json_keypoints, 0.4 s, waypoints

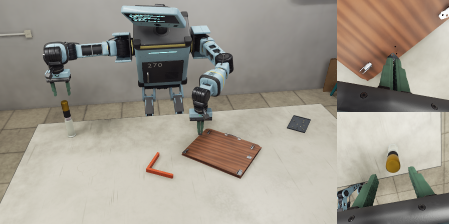R 520 -539 264, 0 0 -100, 0 -100 0, 58. L 652 151 64, 0 0 -100, -7 -100 0, 3. Base. Camera 1973 -93 995, -85 5 -52, 8 100 -3
{"right": {"points": [519.6, -538.3, 383.8, 520.1, -499.7, 263.7, 520.1, -577.6, 263.9]}, "left": {"points": [652.3, 151.3, 184.3, 651.4, 139.8, 64.3, 653.1, 162.9, 64.3]}, "base": [0.0, 0.0, 0.000]}

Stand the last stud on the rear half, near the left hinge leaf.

{"right": {"points": [520.0, -538.0, 383.7, 520.5, -499.1, 263.7, 520.6, -577.0, 263.8]}, "left": {"points": [654.4, 149.7, 179.7, 653.6, 139.7, 59.7, 655.0, 159.7, 59.7]}}
